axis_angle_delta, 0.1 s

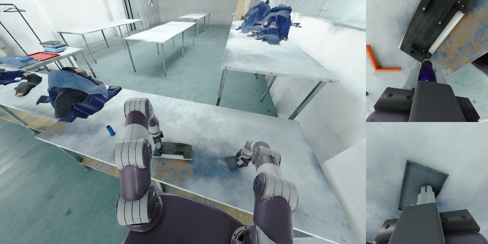R 567 -256 15, 0 0 -100, -52 -85 0, 2. L 449 354 155, 0 1 -100, -79 -62 -1, 37. Base. Camera 20 25 900, 67 22 -71, 31 -95 0

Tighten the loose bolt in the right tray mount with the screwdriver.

right position: 0.0 0.0 0.0; gripper: 0.0
left position: 0.0 0.0 -0.3; rotation: -0.84 0.48 -0.25 0.2; gripper: 0.0
base: 0.0 0.0 0.0
